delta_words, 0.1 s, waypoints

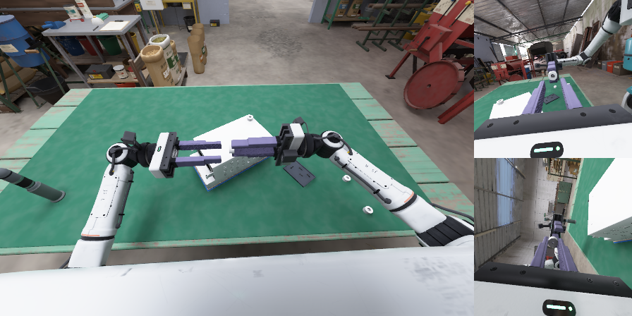R -3 338 277, -100 0 -5, 0 100 0, 25. L -56 352 275, 100 0 5, 5 0 -100, 40. Base. Camera 589, 0 81 58, 100 0 0

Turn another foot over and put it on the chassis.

R right 1 down 1 tipaway 0 close 9 L right 2 up 2 B500500500
